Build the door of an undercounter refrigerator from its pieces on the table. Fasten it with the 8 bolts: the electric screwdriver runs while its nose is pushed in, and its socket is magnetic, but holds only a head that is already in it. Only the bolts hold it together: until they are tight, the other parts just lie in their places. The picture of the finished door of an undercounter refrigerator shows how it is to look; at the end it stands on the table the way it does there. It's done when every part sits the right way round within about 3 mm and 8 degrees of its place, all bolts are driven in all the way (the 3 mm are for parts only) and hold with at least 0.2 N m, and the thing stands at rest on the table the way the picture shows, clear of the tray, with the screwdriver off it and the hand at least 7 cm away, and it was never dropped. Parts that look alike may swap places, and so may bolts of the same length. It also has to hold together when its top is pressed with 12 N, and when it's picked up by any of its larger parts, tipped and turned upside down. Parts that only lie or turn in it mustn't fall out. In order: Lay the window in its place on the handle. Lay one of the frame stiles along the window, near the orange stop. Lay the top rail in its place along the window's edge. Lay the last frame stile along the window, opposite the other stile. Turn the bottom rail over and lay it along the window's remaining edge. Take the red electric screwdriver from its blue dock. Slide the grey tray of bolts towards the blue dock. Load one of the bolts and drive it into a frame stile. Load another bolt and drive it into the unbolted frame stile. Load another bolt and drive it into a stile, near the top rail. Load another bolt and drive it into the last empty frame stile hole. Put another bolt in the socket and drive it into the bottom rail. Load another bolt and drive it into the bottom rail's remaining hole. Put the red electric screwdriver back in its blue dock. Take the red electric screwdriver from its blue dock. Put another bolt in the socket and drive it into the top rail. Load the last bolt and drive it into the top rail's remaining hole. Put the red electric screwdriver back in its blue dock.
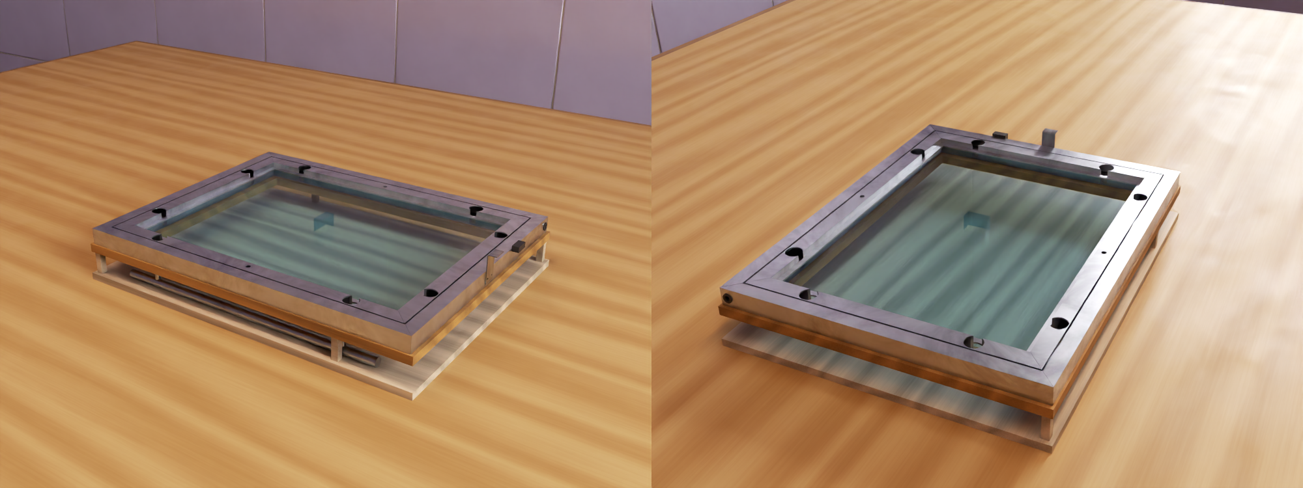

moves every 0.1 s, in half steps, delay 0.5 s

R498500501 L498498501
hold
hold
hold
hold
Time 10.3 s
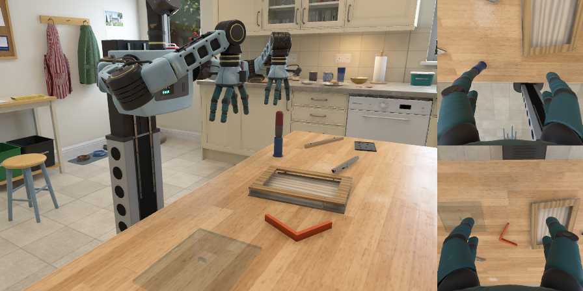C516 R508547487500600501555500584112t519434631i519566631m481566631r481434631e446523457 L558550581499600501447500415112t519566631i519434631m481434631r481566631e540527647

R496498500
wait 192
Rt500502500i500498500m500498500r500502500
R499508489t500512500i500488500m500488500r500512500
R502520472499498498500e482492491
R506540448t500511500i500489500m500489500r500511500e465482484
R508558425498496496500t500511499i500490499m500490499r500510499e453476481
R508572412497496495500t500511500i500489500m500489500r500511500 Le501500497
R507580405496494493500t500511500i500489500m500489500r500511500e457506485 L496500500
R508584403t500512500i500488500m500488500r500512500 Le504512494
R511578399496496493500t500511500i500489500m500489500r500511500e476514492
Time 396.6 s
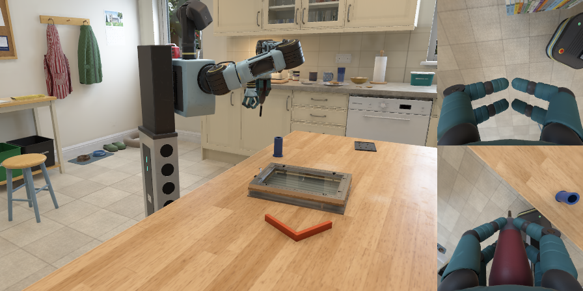C516 R553554657500597523510523403008t519488630i519512629m481512629r481488630e564506569 L551592756500600501437500422003t519510609i519490609m481490609r481510609e472532736

Ri502480489m502481490r502519490 B521517449
Ri502480489m502481490r502519490 B526520440
Ri502480490m502481490r502519491 B528521437
Ri502480489m502481490r502519490 B525520441
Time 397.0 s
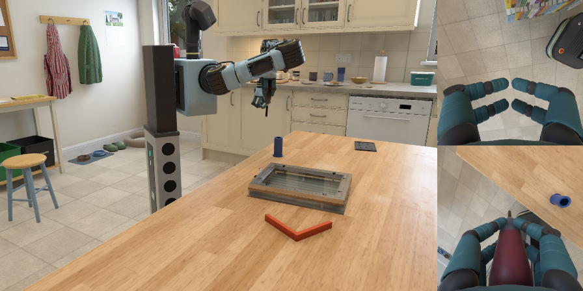C516 R558554654502597523503523403008t519488630i519512629m481512629r481488630e564506565 L563591753500600501432501427003t519510609i519490609m481490609r481510609e486532739

Ri502480489m502481490r502519490 B520516451
Ri502480489m502481490r502519490 B513511467
Ri502480489m502481490r502519490 B506505485
Ri502480489m502481490r502519490 B504505488
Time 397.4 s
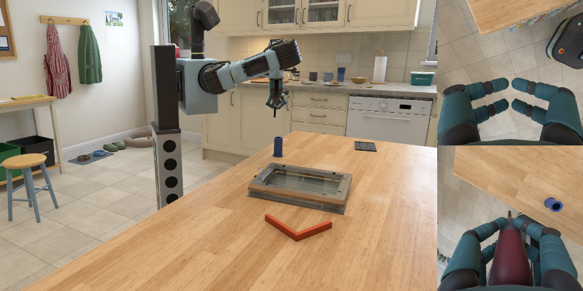C516 R568554649505597522488523403008t519488630i519512629m481512629r481488630e560507561 L589591746500600501421501438003t519510609i519490609m481490609r481510609e507532743

Ri502480489m502481490r502519490 B507511475
Ri502480489m502481490r502519490 B513520457
Ri502480489m502481490r502519490 B517525444
Ri502480490m502481490r502519491 B520528437
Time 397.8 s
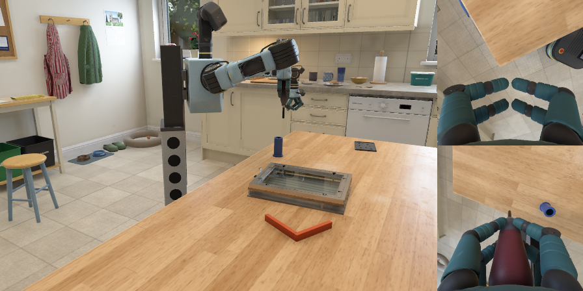C516 R576554644508597522476523406008t519488630i519512629m481512629r481488630e556506556 L608591737500600501414501449003t519510609i519490609m481490609r481510609e529532745

Ri502480490m502481491r502519491 B519528438
Ri502480489m502481490r502519490 B517524446
Ri502480489m502482490r502519490 B512518459
R494496496i502481490m502482490r502519490 B507510476
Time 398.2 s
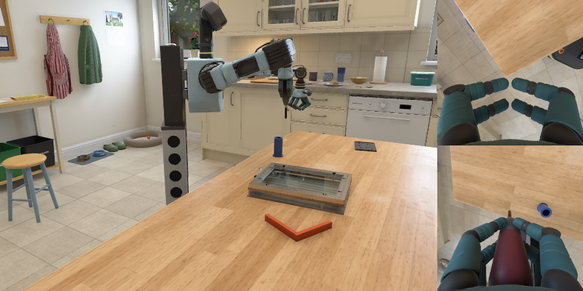C516 R578554640510597521467523408008t519488630i519512629m481512629r481488630e552506555 L619591730501600501410501457003t519510609i519490609m481490609r481510609e540532746

Ri502481490m502482490r502519490 B503506488
Ri502480490m502482491r502519491 B503509483
Ri502480489m502482490r502519490 B505517466
Ri502480489m502482490r502519490 B508525450
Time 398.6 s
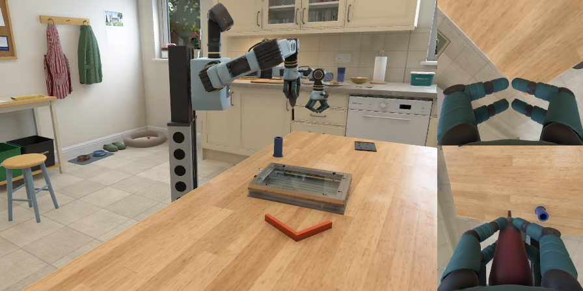C516 R584554634514597519452523415008t519488630i519512629m481511629r481488630e543506554 L639591716500600501404501473003t519510609i519490609m481490609r481510609e564532744

Ri502481489m502482490r502519490 B510531440
Ri502481490m502482491r502519491 B511533437
Ri502481490m502482491r502519491 B510531441
Ri502481490m502482490r502519490 B508525451
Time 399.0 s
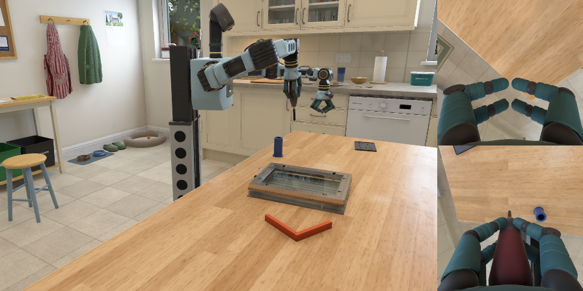C516 R584554631515597518447523418008t519488630i519512629m481511629r481488630e539506555 L644591710501600501402501479003t519510609i519490609m481490609r481510609e572532743

Ri502481490m502482490r502519490 B505517465
Ri502481490m502482490r502519490 B502508483
Ri502481490m502482490r502519490 B500506488
Ri502481490m502482490r502519490 B500512477
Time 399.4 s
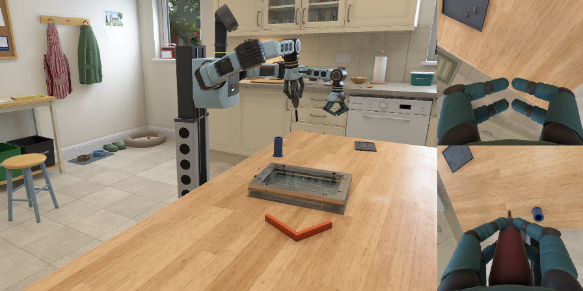C516 R585554626517597515434523429008t519488630i519512629m481511629r481488630e527506558 L658591693501600500400501496003t519510609i519490609m481490609r481510609e591532737

Ri502481490m502482490r502519490 B500523458
Ri502481490m502482490r502519490 B501530445
Ri502481490m502482490r502519490 B501534438
Ri502481490m502482491r502519491 B501534438
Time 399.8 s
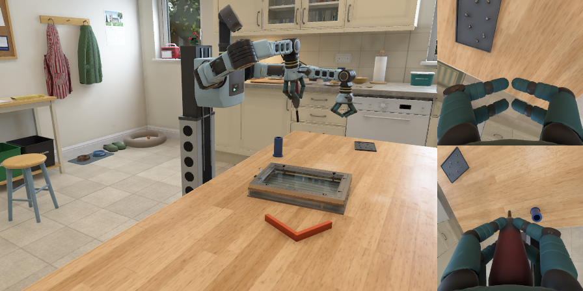C516 R585554623519597513428523435008t519488630i519512629m481511629r481488630e520506561 L663591684501600501400501505003t519510609i519490609m481490609r481510609e603532733

Ri502481490m502482491r502519491 B501530444
Ri502481490m502482490r502519490 B500523457
Ri502481490m502482490r502519490 B500513474
Ri502481490m502482490r502519490
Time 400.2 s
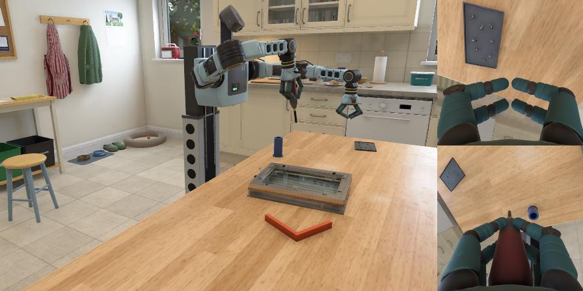C516 R581554621521597511420523445008t519488630i519512629m481511629r481488630e511506566 L667591670501600500402501518003t519510609i519490609m481490609r481510609e612532728

Ri502481490m502482490r502519490
Ri502481490m502482490r502519490
Ri502481490m502482490r502519490
Ri502481490m502482490r502519490
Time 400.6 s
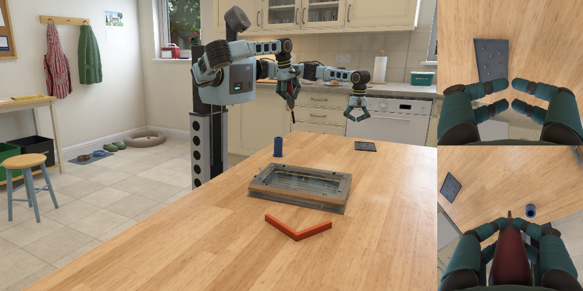C516 R578554619522597508413523457008t519488630i519512629m481511629r481488630e499506576 L670591655501600500405501532003t519510609i519490609m481490609r481510609e625532719

Ri502481490m502482490r502519490
Ri502481490m502482490r502519490
Ri502481490m502482490r502519490
Ri502481490m502482490r502519490
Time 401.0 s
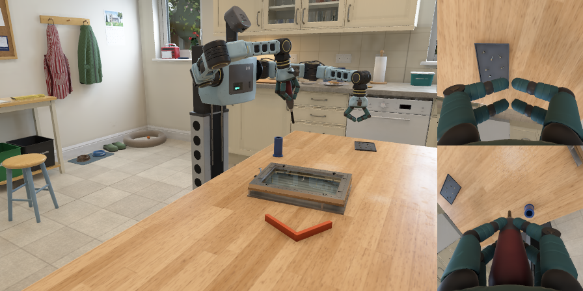C516 R577554618522597508412523458008t519488630i519512629m481511629r481488630e497506577 L669591654501600500406501533003t519510609i519490609m481490609r481510609e626532718

Ri502481490m502482490r502519490
Ri502481490m502482490r502519490
Ri502481490m502482490r502519490
Ri502481490m502482490r502519490
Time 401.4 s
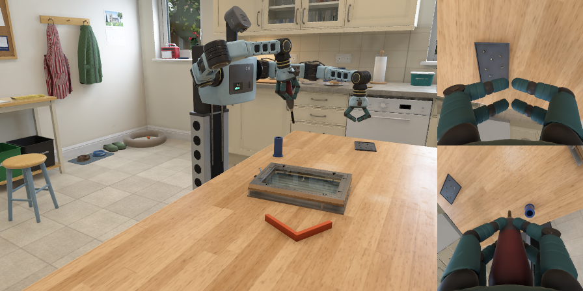C516 R577554619522597508412523458008t519488630i519512629m481511629r481488630e498506577 L670591654501600500405501533003t519510609i519490609m481490609r481510609e626532718

Ri502481490m502482490r502519490 L496502502
Ri502481490m502482490r502519490 L498516505
Ri502481490m502482490r502519490 L498534510
Ri502481490m502482490r502519490 L498558514
Ri502481490m502482490r502519490 L499572516
Ri502481490m502482490r502519490 L500566513
Ri502481490m502482490r503519490 L501550511
Ri502481490m502482490r503519490 L499526507
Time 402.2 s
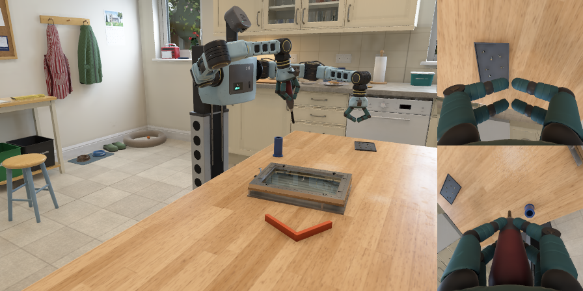C516 R577554619522597508412523458008t519488630i519512629m481511629r481488630e498506577 L669592654501600500406501533003t519510609i519490609m481490609r481510609e626533718

Ri502481490m502482490r503519490 L497510504
Ri502481490m502482490r503519490
Ri503481490m503482490r503519490
Ri503481490m503482490r503519490
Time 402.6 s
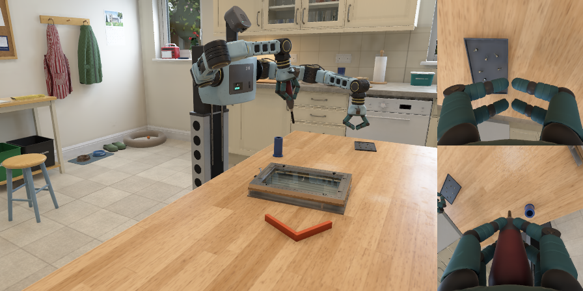C516 R577554619522597508412523458008t519488630i519512629m481511629r481488630e498506577 L670603656501600500405501533003t519510609i519490609m481490609r481510609e626537719

Ri503481490m503482490r503519490
Ri503481490m503482490r503519490
Ri503481490m503482490r503519490
Rt498510495i503481490m503482490r503519490
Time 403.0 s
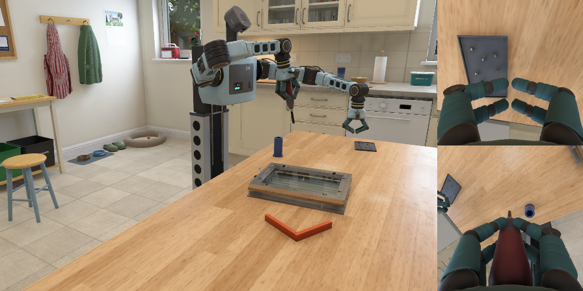C516 R577554619522597508412523458008t519488630i519512629m481511629r481488630e498506577 L670606657501600500406501533003t519510609i519490609m481490609r481510609e626539720

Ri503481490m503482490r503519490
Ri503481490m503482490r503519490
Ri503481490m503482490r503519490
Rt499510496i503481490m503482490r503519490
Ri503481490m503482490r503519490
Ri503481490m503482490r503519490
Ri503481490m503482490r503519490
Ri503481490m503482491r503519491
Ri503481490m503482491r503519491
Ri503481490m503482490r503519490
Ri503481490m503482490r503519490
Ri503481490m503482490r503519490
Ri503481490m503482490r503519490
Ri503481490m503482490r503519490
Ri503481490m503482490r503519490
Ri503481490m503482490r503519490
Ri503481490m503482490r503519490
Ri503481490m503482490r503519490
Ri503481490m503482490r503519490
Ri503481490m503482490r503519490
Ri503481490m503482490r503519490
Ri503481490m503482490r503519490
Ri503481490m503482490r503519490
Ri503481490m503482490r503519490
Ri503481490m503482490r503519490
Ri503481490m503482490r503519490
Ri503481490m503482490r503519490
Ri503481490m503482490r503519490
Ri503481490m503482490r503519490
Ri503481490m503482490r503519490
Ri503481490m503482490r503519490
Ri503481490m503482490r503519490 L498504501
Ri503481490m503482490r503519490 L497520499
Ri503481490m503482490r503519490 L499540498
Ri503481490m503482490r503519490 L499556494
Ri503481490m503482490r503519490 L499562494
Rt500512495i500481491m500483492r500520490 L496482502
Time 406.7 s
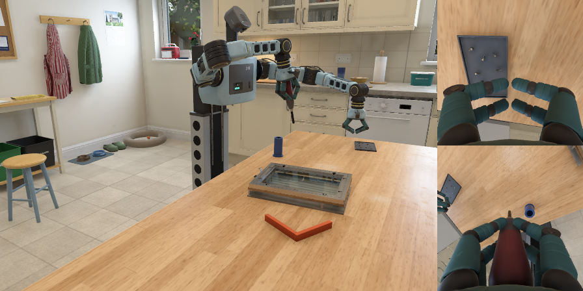C516 R577554619522597508412523458008t519488629i519512629m481511629r481488630e498506577 L670606657501600500406501533003t519510609i519490609m481490609r481510609e626539720

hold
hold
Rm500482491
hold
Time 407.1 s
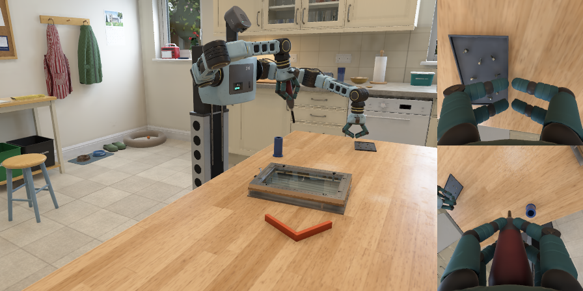C516 R577554619523597508413524458008t519488629i519512629m481511629r481488630e497507577 L670614656501600500405500533003t519510609i519490609m481490609r481510609e625541718

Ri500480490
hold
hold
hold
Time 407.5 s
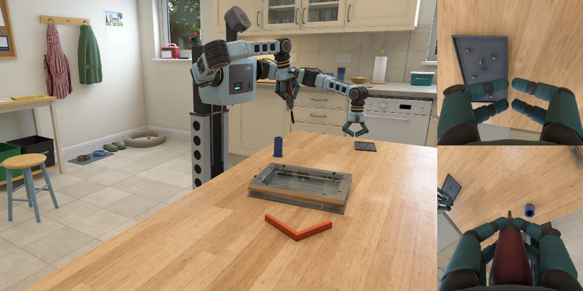C516 R577554619522597508412523458007t520489629i519512629m481511629r481488630e497506577 L670610657501600500406501533003t519510609i519490609m481490609r481510609e625541718

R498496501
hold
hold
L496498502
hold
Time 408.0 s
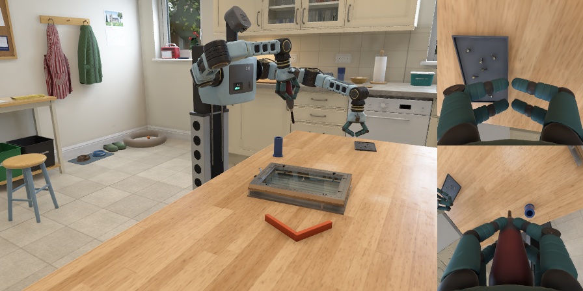C516 R577554619522597508412523458007t520489629i519512629m481511629r481488630e498506577 L670610657501600500406501533003t519510609i519490609m481490609r481510609e625541718

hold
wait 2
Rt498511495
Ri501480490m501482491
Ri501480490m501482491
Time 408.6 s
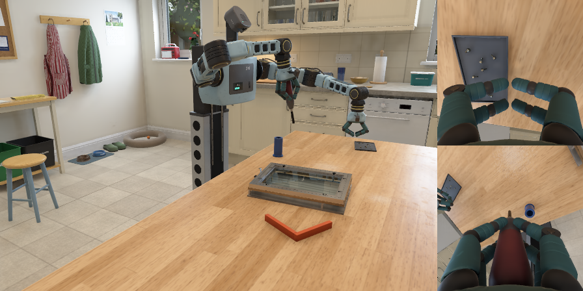C516 R577554619522597508412523458007t520489629i519512629m481511629r481488630e498506577 L670610657501600500406501533003t519510609i519490609m481490609r481510609e625541719

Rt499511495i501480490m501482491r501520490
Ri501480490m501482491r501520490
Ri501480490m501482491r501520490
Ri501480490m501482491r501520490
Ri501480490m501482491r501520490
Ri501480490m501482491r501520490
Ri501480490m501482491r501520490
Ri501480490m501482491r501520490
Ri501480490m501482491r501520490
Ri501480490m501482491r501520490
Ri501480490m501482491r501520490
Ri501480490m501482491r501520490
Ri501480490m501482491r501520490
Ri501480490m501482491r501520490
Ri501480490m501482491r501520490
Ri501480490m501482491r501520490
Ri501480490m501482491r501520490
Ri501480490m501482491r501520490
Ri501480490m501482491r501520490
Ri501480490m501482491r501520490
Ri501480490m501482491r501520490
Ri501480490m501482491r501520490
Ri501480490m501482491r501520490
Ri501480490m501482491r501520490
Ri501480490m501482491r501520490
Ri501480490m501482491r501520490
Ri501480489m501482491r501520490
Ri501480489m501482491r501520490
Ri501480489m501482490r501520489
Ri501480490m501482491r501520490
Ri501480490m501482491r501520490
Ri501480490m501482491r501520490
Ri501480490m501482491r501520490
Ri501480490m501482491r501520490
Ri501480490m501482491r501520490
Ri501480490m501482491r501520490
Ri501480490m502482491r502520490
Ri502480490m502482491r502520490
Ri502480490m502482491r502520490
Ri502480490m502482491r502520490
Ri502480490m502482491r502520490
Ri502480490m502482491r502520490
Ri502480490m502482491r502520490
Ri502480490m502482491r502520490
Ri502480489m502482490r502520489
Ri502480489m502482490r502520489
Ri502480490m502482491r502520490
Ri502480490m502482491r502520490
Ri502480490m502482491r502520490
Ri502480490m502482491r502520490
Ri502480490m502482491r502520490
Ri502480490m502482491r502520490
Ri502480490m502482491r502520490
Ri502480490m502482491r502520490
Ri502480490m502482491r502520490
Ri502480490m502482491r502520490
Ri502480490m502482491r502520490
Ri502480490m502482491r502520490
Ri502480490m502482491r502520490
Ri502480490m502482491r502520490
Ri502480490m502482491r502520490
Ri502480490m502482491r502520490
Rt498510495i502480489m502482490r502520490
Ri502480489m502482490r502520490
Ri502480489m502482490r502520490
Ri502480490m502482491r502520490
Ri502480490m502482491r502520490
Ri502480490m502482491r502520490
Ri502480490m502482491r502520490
